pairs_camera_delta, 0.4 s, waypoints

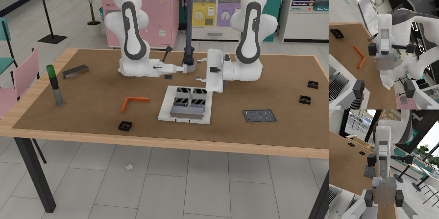R 83 -194 1438, 99 5 -13, -13 10 -99, 33. L 165 -188 1430, -99 -5 13, 4 -99 -11, 63. Camera 939, -3 -81 -59

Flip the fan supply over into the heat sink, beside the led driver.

R: position x=+0 y=+0 z=+0 grip=-8 | L: position x=-54 y=-4 z=+3 rotation rx=+0.1 ry=-0.5 rz=-0.1
